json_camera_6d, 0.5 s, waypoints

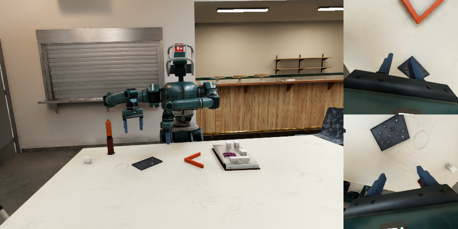R -222 88 1169, 4 98 18, -83 13 -54, 84. L -15 155 1169, 4 98 18, -23 18 -96, 42. Base. Camera 467, -4 -98 -18
{"right": {"position": [-0.222, 0.088, 1.169], "rotation": [0.558, 0.126, -0.820, -0.829, 0.133, -0.544], "gripper": 0.084}, "left": {"position": [-0.015, 0.155, 1.169], "rotation": [0.973, 0.003, -0.232, -0.229, 0.182, -0.956], "gripper": 0.042}, "base": [0.000, 0.000, 0.000]}

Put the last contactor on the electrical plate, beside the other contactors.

{"right": {"position": [-0.222, 0.088, 1.169], "rotation": [0.558, 0.125, -0.820, -0.829, 0.134, -0.544], "gripper": 0.084}, "left": {"position": [-0.015, 0.155, 1.169], "rotation": [0.973, 0.003, -0.232, -0.229, 0.183, -0.956], "gripper": 0.042}, "base": [0.000, -0.026, 0.000]}
